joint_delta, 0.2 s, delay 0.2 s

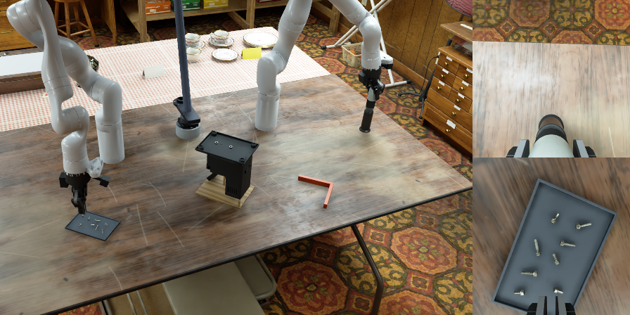R joints -58 36 -42 121 44 35 53, 394 -502 76, 7 -3 -100, 92 -38 7, 7. L joints -28 19 40 118 -9 32 160, 235 723 179, -1 30 -95, 100 3 0, 36. Camera 1738 -632 1211, -73 36 -58, 41 91 5

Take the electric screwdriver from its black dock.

R466547448473546549693501 L500500500500500500500464
